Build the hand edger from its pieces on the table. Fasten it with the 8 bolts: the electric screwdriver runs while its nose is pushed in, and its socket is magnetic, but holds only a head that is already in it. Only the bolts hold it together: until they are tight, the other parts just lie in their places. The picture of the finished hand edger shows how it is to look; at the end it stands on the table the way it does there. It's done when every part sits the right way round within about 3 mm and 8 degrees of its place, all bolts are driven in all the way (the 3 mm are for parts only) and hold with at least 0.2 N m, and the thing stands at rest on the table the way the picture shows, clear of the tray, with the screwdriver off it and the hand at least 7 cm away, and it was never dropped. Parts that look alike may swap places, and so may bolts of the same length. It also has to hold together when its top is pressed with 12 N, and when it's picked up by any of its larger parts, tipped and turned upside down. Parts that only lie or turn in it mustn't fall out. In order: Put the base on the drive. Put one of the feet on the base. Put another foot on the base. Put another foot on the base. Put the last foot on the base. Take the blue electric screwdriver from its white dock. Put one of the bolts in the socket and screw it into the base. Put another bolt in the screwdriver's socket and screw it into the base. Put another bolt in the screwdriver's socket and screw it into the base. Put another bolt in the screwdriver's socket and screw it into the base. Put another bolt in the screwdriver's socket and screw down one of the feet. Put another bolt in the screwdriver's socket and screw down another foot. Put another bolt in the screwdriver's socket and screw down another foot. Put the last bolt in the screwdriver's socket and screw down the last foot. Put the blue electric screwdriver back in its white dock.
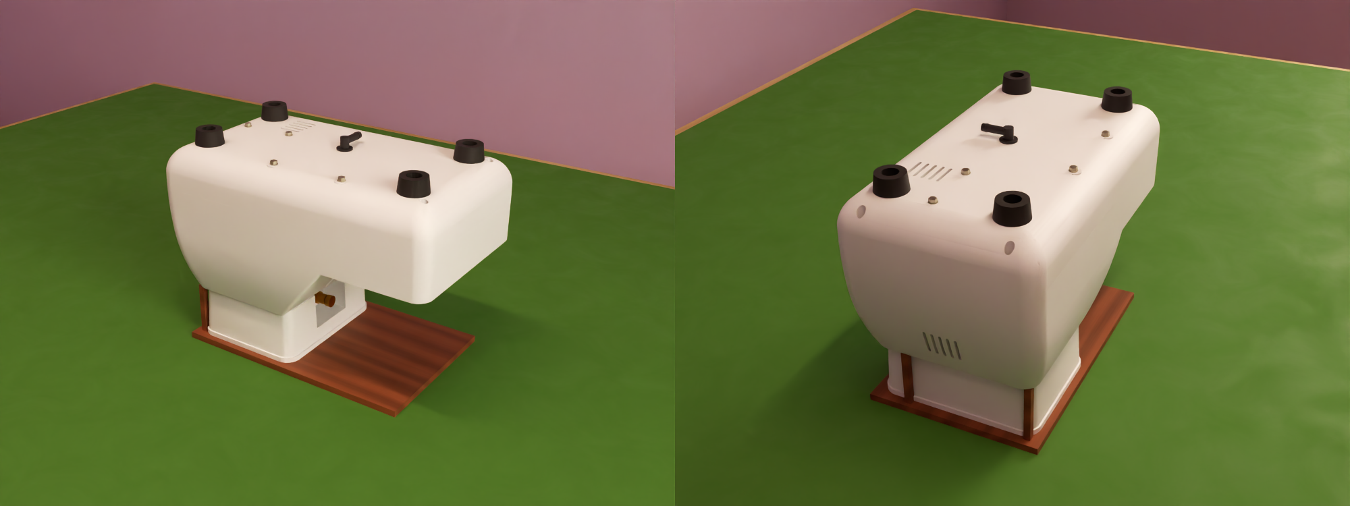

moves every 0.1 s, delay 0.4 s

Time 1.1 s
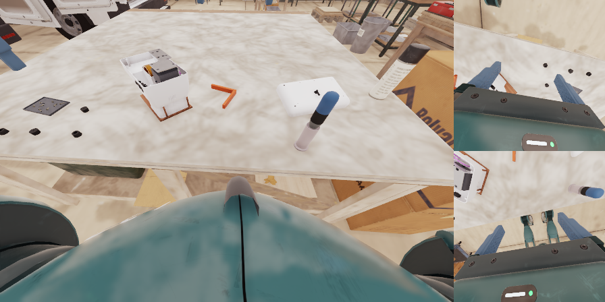C553 R506515345500600500600500493110e554493298 L391533324500600500400500506110e379499253 E504553

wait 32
E496488
E490467
E485449
E485448
hold
hold
hold
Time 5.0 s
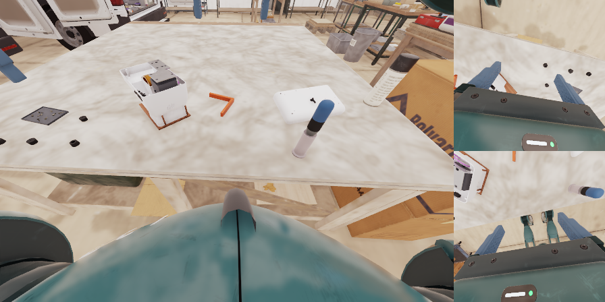C547 R502516344500600500600500496110e552495298 L388535319500600500400500503110e379500248 E502547

hold
hold
hold
hold
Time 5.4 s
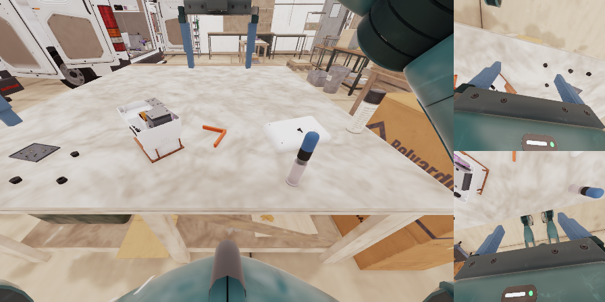C540 R498519342500600500600500500110e549498298 L385538314500600500400500499110e378503242 E500540

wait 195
R500498500 L500498500
R500493500e500493500 L500493500e500493500
R500485500e501484500 L500485500e500484500
R500477500e501476501 L500477500e499477500
R500473500e501473501 L500473500e499473500
R500471500e501470501 L500471500e499470500
R500471500e502469502 L500472500e498470500
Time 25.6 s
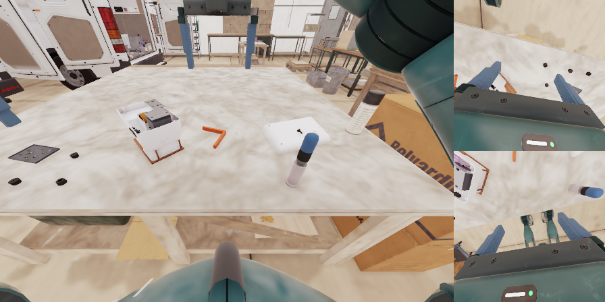C540 R498519342500600500600500500110e549496298 L385537314500600500400500499110e378501242 E500540

R500474500e503472504 L500475500e497473500
R499480501e504477505 L500480500e496478500
R499488501e504484505 L500488500e496485500
hold
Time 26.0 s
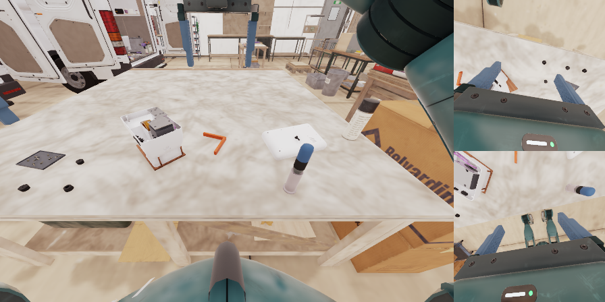C540 R498517342500600501600500500110e548495297 L385535314500600500400500499110e379500242 E500540

hold
hold
hold
hold
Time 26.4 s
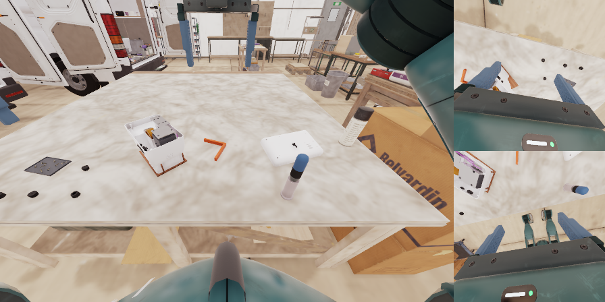C540 R498519342500600501600500500110e549497298 L385538314500600500400500499110e378503242 E500540

R500500500
hold
hold
hold
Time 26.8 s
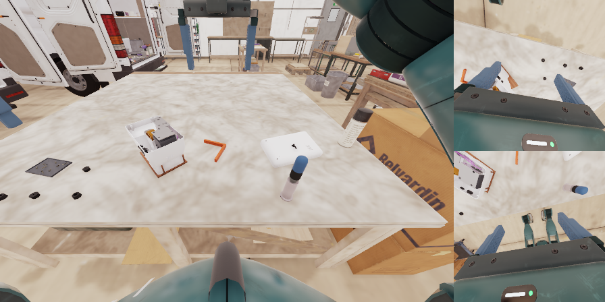C540 R498519342500600500600500500110e549498298 L385538314500600500400500499110e378503242 E500540

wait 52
R501501501500500500460
R504503502501500500460
R510509505502499500460e516499501
R519516510503498501460
R528522515504497501460
R535528519504497501460e542510506
R538531520505497501460
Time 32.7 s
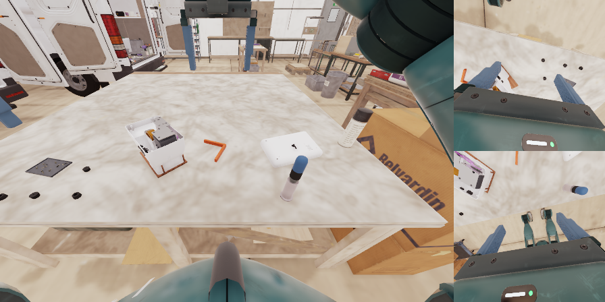C540 R499520343500600501600500500096e553498299 L385538314500600500400500499110e378503242 E500540

R539531521505496501461
R539531521506496501500
R541531522506497501500
R542531522506497501500
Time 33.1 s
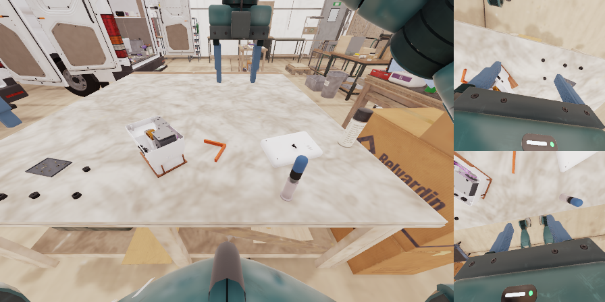C540 R512530350499600507600501504060e570502301 L385538314500600500400500499110e378503242 E500540

R540530521505496500500
R539530520505496500500
R539531520506496501500
R540531520506496501500
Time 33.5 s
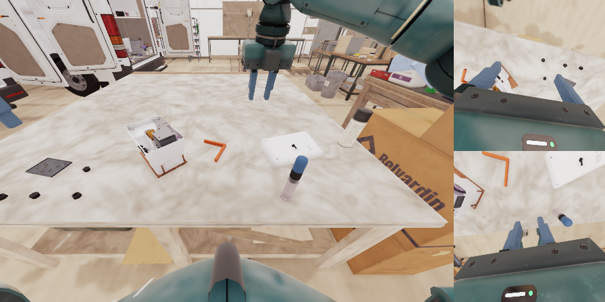C540 R529544359496599516600502509025e586510301 L385538314500600500400500499110e378503242 E500540

R539532522506497501500
R538532522506497501500
R538532522506496501500
R538532522506496501500e515517493
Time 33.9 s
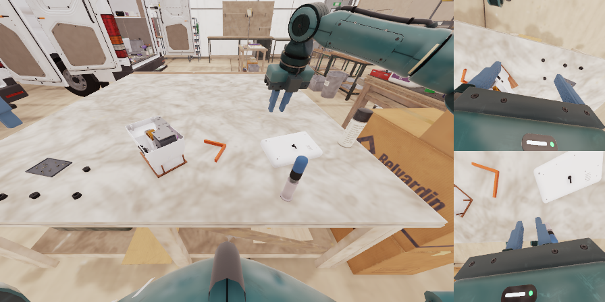C540 R545557368494597524599502516025e599520299 L385538314500600500400500499110e378503242 E500540

R536534521506497501500
R534536520506497501500
R533539521506496501500
R531540521506496501500
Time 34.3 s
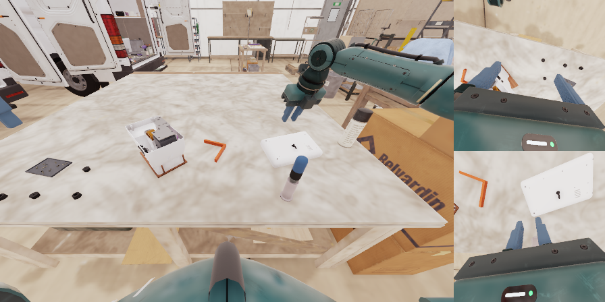C540 R564572379491594532598502522025e606528296 L385538314500600500400500499110e378503242 E500540

R525541520506497500500
R518540517506497500500e497519503
R509537513504497501500
R504529509503499501500
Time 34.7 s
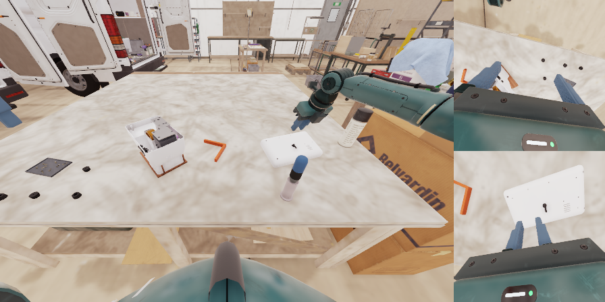C540 R576586386488592538596502527025e609538295 L385537314500600500400500499110e378503242 E500540

R501520505
R500509503501500500500
hold
hold
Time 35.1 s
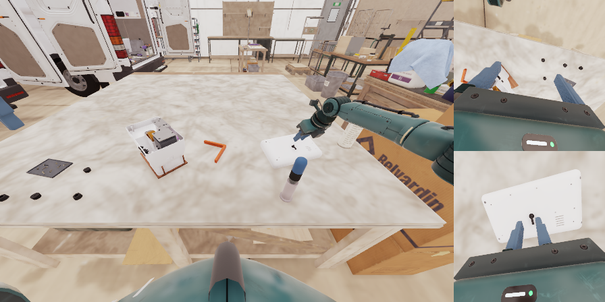C540 R583604393485589544595501531025e607547296 L385539314500600500400500499110e378504242 E500540

hold
hold
hold
hold
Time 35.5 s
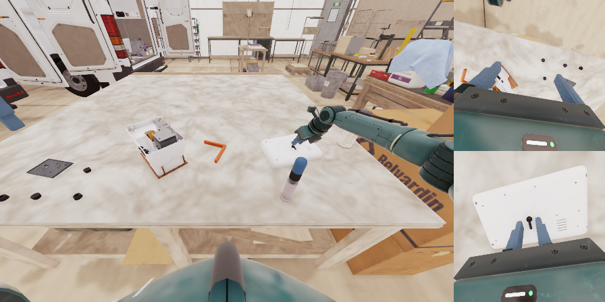C540 R583608394485588545595501531025e607548296 L385539314500600500400500499110e378504242 E500540

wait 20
R499501500
R499506500
R498510500
R499511501
R499509502
R500508502
R500507501
